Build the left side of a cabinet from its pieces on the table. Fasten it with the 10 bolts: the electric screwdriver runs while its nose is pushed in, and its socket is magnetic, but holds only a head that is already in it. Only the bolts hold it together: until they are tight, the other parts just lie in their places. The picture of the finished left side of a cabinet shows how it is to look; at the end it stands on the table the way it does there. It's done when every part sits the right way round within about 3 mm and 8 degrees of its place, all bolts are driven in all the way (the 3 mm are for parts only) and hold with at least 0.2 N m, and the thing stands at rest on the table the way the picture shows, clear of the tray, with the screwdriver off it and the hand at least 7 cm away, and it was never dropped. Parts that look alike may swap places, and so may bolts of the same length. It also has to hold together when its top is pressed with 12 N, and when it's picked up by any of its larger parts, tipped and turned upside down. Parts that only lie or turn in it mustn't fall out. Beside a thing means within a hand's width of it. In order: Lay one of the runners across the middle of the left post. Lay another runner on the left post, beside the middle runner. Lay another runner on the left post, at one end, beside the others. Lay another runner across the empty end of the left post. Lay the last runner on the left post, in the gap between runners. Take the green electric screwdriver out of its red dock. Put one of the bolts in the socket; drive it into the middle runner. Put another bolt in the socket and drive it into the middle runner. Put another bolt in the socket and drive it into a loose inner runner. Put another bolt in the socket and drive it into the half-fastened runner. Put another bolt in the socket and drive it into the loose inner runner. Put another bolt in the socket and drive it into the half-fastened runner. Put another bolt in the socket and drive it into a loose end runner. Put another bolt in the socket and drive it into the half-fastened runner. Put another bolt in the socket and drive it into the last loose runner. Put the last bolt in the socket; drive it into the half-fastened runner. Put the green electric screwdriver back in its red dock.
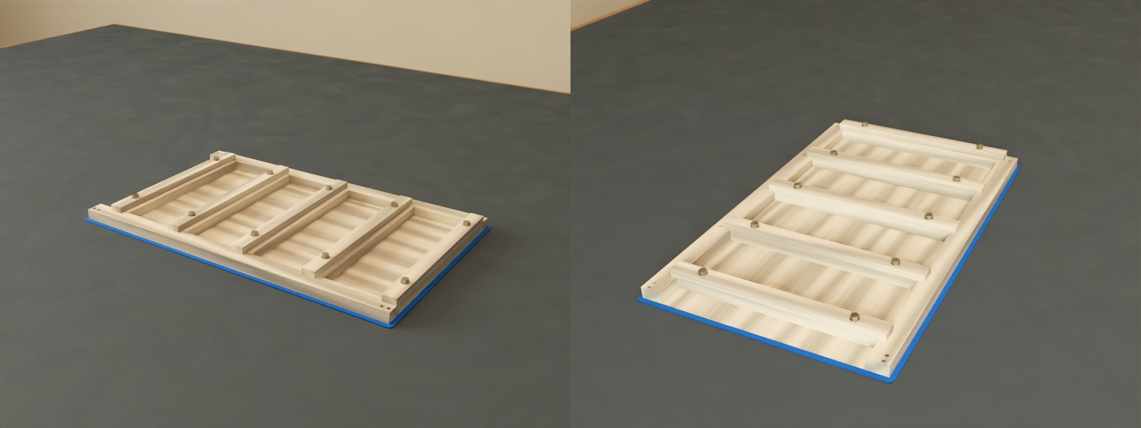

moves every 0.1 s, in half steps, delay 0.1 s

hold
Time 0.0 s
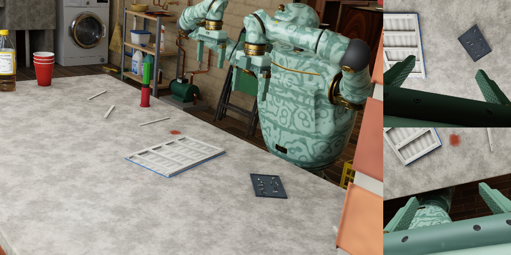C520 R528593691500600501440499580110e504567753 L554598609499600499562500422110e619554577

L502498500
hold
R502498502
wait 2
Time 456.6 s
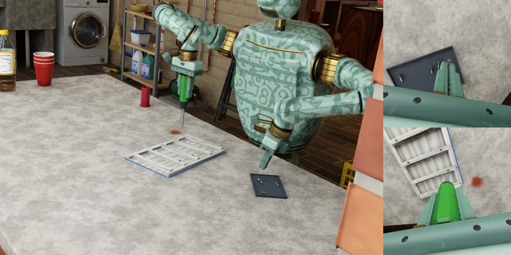C520 R508614655500600502431499572031e481553721 L568652600473592529555490583002e655584582

R573478472 L459482596545512556500
R579480472 L461478596543510556500
R583478472 L463476594541508556500
R585478470 L465478592541508556500
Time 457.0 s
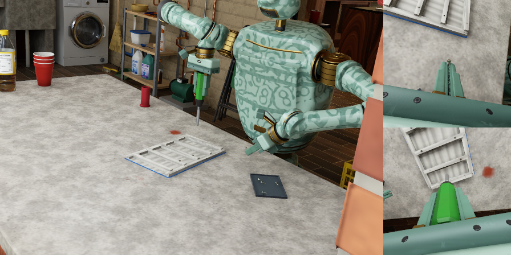C520 R525610649500600502431498572031e488549709 L559648621446561558567490574002e659595584

R585478470 L468482580537504552500
R581478472 L471484564530502544500
R571482474 L480492545522500533500
R559490477 L487500527513500519500e493538516
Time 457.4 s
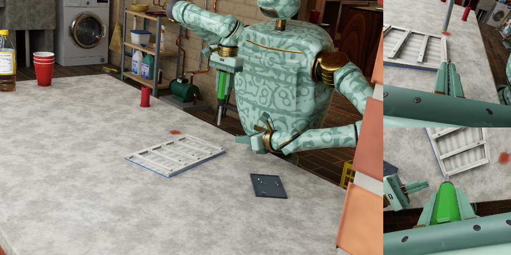C520 R543606643500600502431498572031e498547698 L552644637433522571572498569002e658611589

R545498484500502498500 L495502514507500510500
R531506488
R518514495
R506518500
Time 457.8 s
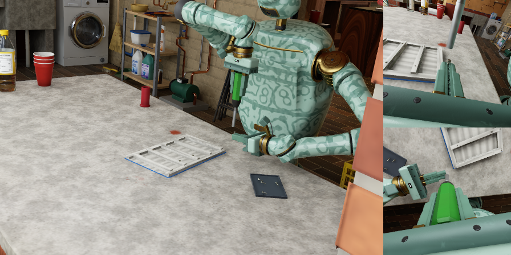C520 R552606639500600502431499573031e503548692 L551644640432515572572499569002e657613590

R500512502
L500498502
hold
R502496502
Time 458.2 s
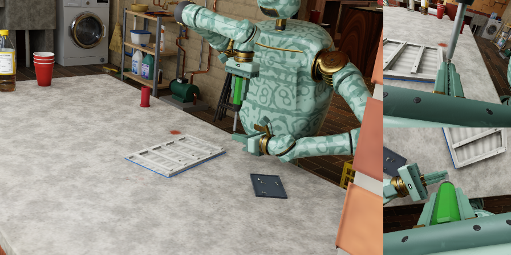C520 R552609639500600502431499573031e502549692 L551644640432515572572499569002e657613590

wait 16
R500500502
R502502504
R502504504
R502506502
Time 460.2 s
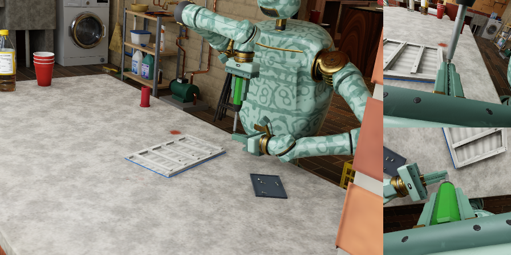C520 R552610640500600502431499573031e502549692 L551644640432515572572499569002e657613590

R500506502
R500506502
R500506502
R502506502
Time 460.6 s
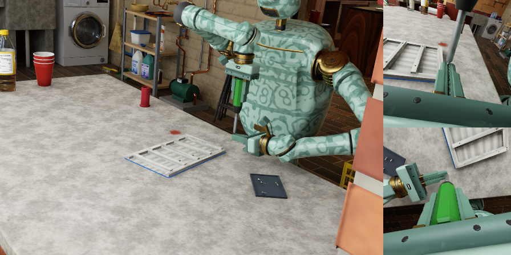C520 R552611640501600502431499573031e502550692 L551645640432515571572499569002e657613590

hold
R502504502
R500504502
R500506502
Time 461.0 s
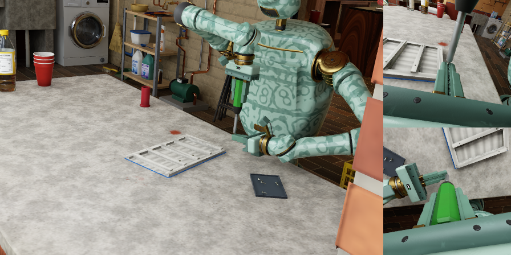C520 R552611640500600502431499573031e502550692 L551645640432515571572499569002e657613590

hold
hold
hold
hold
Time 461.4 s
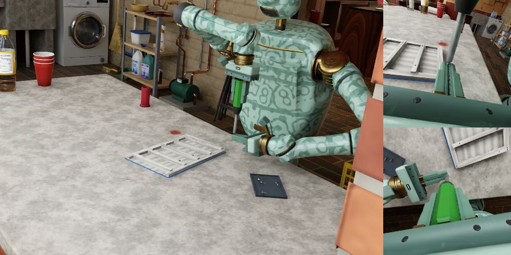C520 R552612640500600502431499573030e502550692 L551645640432515571572499569001e657613590

hold
hold
hold
Re504494500
hold
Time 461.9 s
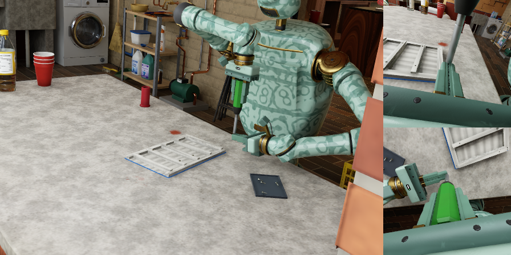C520 R552612640500600502431499573031e502549692 L551645640432515571572499569001e657613590

R502496502
R500490502
hold
hold
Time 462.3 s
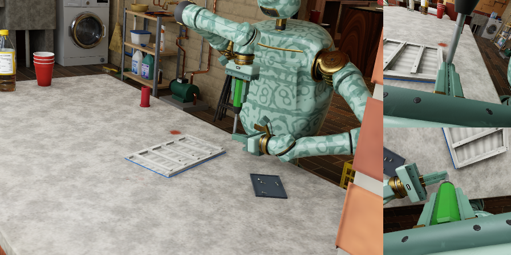C520 R552611640500600502431499573031e502549692 L550644640432515572572499569001e657613590

R502496500
hold
hold
hold
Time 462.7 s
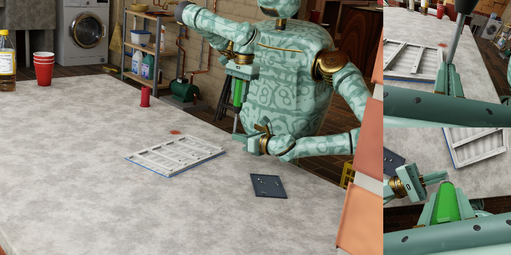C520 R552611640500600502431499573031e502549692 L551644640432515572572499569002e657613590

L500502500498500500515
L500502500498500500510
hold
R500496502
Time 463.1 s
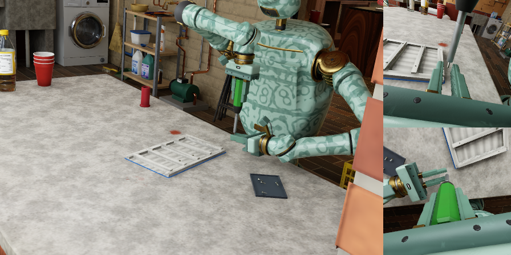C520 R553611640500600502431499573031e502549692 L550644639432515571572500569012e657613590

hold
L502498502
R500494502
R500486502
R500480502
